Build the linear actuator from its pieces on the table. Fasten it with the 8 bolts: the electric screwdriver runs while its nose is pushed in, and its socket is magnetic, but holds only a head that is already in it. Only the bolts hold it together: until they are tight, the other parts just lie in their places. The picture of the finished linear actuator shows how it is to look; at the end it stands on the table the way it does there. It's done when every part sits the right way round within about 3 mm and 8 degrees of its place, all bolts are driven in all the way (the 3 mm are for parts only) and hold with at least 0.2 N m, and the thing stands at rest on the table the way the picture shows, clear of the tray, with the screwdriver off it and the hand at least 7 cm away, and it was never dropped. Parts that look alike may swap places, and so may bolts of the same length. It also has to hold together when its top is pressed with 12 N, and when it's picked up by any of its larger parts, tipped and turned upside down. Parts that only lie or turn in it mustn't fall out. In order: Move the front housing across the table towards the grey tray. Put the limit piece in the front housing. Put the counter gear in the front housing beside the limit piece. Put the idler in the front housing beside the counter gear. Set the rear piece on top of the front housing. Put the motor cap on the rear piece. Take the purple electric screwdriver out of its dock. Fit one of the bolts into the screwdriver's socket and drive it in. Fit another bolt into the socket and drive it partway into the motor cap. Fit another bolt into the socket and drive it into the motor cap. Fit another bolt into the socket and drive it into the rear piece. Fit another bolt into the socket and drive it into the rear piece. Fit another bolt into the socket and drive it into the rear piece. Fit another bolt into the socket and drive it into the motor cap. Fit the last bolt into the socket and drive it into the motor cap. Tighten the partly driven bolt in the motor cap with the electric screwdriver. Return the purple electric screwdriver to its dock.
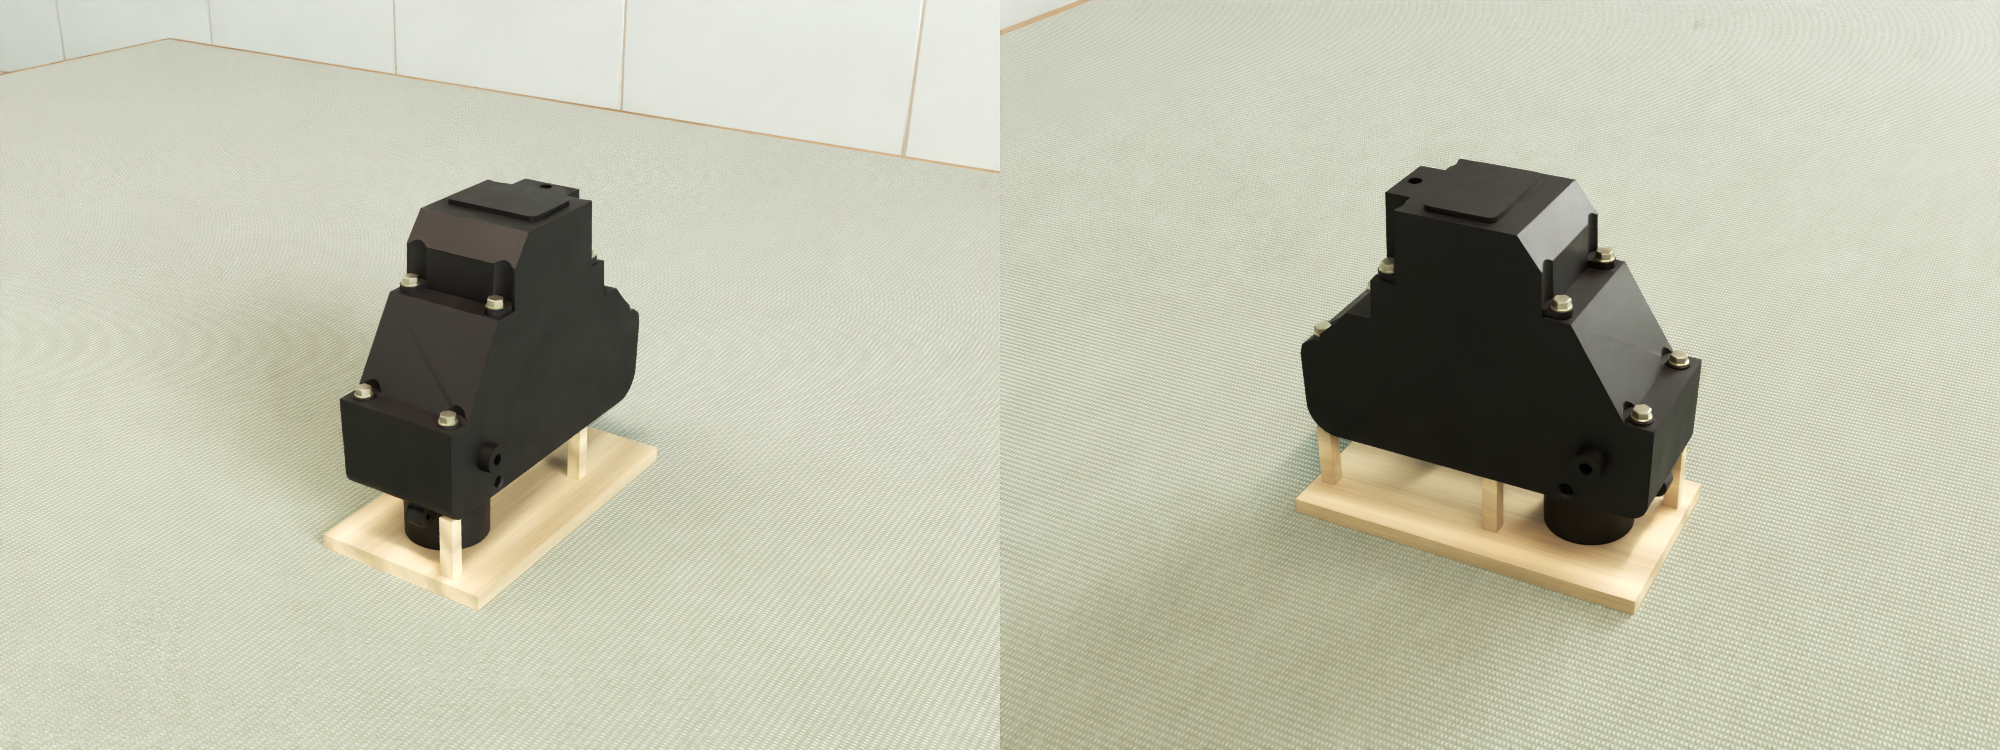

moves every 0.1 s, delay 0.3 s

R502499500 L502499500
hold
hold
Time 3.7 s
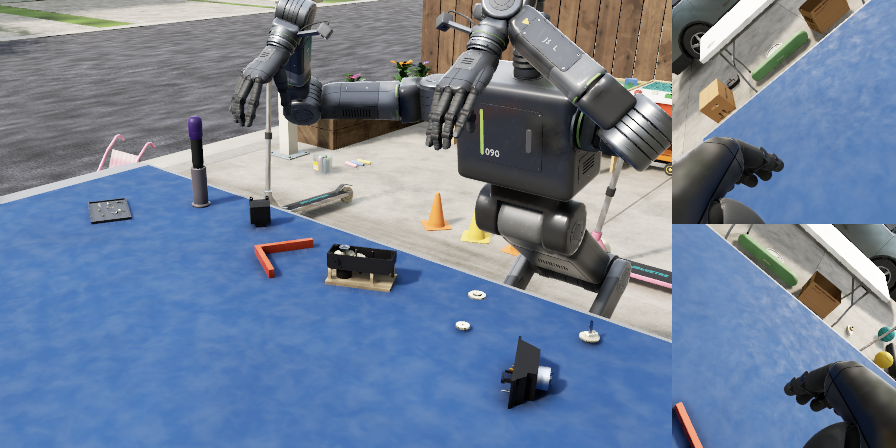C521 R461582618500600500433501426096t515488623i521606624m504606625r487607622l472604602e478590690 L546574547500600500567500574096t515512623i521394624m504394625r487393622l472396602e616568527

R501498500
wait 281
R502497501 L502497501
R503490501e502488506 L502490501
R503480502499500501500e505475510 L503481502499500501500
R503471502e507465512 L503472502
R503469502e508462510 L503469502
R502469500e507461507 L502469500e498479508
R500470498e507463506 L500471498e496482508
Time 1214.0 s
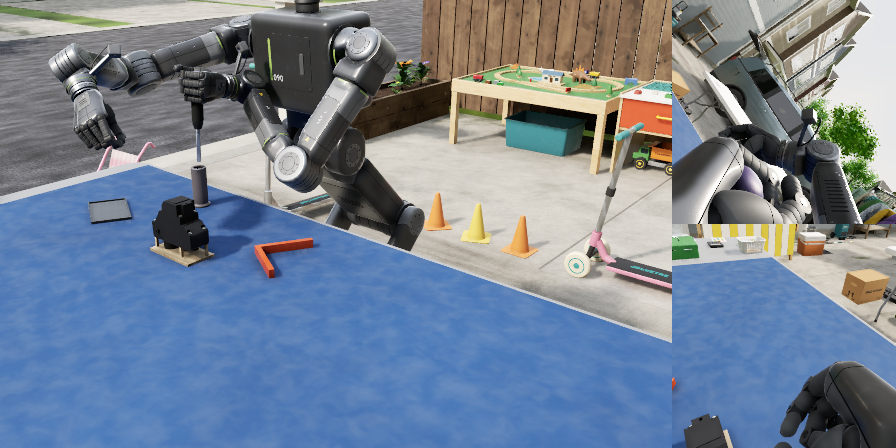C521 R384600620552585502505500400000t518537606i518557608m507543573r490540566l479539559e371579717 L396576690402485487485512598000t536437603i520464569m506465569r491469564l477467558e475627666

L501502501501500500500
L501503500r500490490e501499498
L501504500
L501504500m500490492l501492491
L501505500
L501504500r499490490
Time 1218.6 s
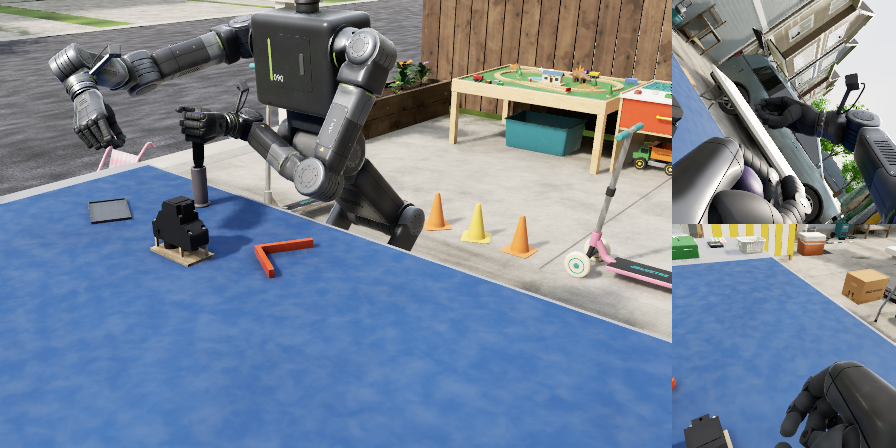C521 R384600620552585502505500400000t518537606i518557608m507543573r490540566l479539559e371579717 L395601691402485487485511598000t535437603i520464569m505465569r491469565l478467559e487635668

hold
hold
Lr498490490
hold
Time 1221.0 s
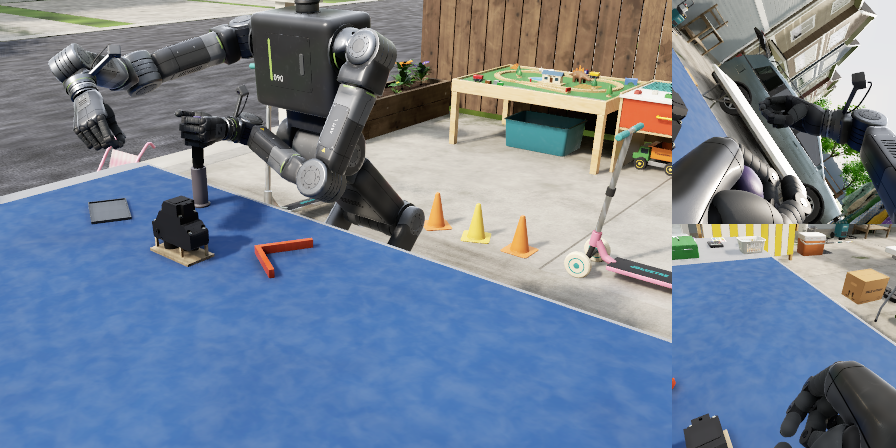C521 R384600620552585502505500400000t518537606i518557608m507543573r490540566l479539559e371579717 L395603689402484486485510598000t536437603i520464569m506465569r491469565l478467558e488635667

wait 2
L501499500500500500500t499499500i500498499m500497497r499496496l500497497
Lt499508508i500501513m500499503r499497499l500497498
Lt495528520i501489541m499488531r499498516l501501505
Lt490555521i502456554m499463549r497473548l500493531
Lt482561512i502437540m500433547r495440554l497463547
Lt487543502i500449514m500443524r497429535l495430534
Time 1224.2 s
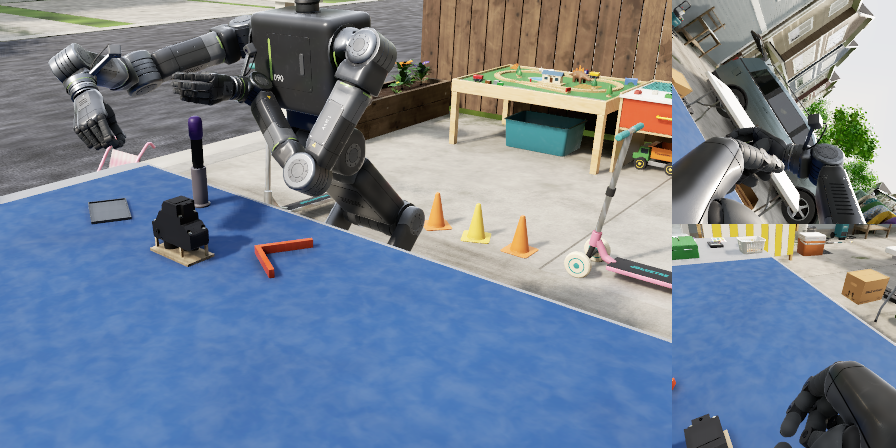C521 R384600620552585502505500400000t518537606i518557608m507543573r490540566l479539559e371579717 L401577691402484487485511598096t515512623i521396625m504394626r488393622l472397603e480632671

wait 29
Rt500498500i500502500
R499496503t500492500i499508500
R497493507t499487501i498513500
R491487513t499484501i498516500m500500501
R487483519t498486504i498517505
R483480522t497485511i498517513
R483480522t498485516i499514516
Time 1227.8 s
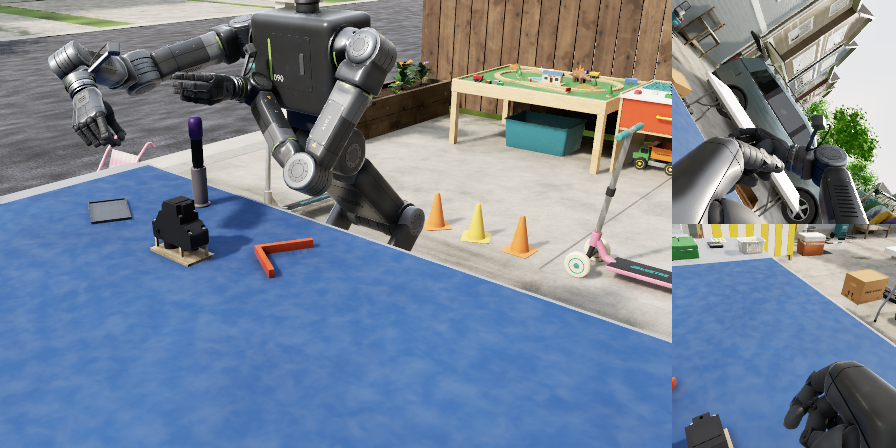C521 R383598622552585502505500400014t517527607i517568608m507543574r490540566l479539559e370578718 L401577691402484487485511598096t515512623i521396625m504394626r488393622l472397603e480632671

R487484517t502480513i500515511
R493489511t503482506i500515503
R497495505t501485500i500512499
R500498502t498492499i500508499
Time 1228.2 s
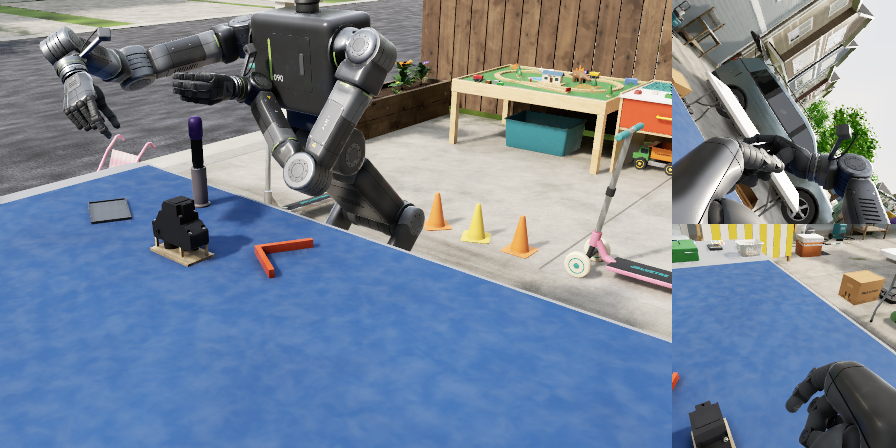C521 R376591630552585502504499400045t515507621i515590623m507543574r490540566l479539559e366577724 L401577691402484487485511598096t515512623i521396625m504394626r488393622l472397603e480632671

Rt498495499
hold
hold
hold
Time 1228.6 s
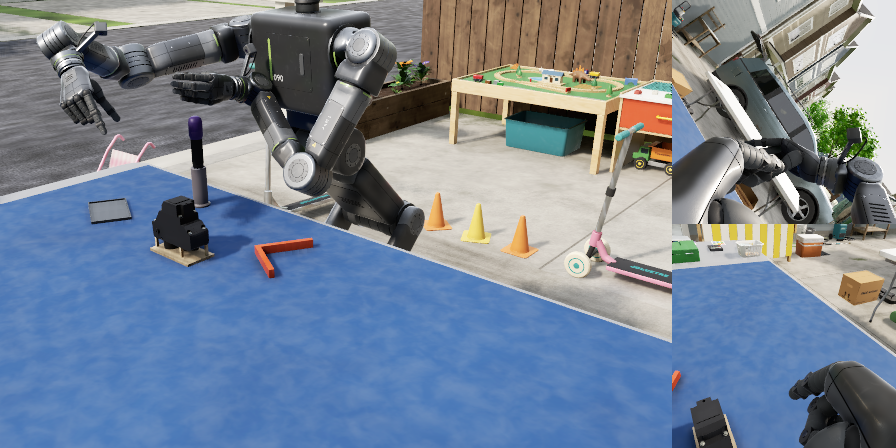C521 R374590632552585502505499400071t516489623i515606624m507543574r490540566l479539559e365576726 L401577691402484487485511598096t515512623i521396625m504394626r488393622l472397603e480632671

hold
hold
hold
hold
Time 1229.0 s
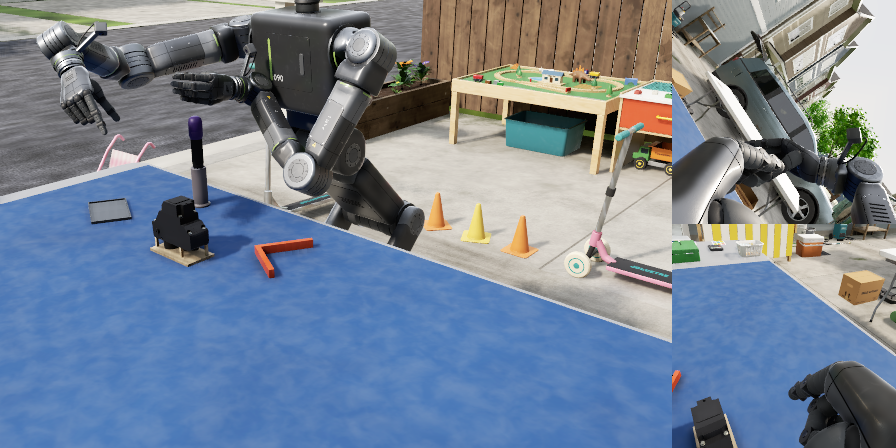C521 R374590632552585502505500400071t515487623i515604624m507543574r490540566l479539559e365576726 L401577691402484487485511598096t515512623i521396625m504394626r488393622l472397603e480632671

hold
hold
hold
hold
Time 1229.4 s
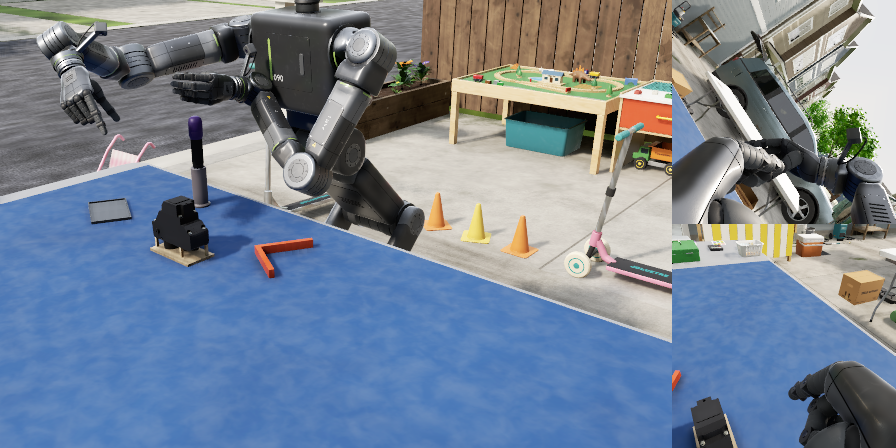C521 R374590632552585502505500400071t515487623i515604624m507543574r490540566l479539559e365576726 L401577691402484487485511598096t515512623i521396625m504394626r488393622l472397603e480632671

done
